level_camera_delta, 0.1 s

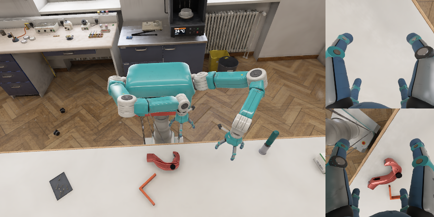R 84 944 696, 3 100 -1, -15 -1 -99, 126, tips 0 -72 123, 73 0 123, 0 73 123, -73 0 123. L 325 911 523, -5 100 -1, -1 1 100, 120, tips 0 67 123, 67 0 123, 0 -66 123, -67 0 123. Base. Camera 1930, -3 74 67, 100 4 0

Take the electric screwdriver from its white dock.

R500500500i500500500m500500500r500500500 L520492505500500500501t500500500i500500500m500499500r500500500
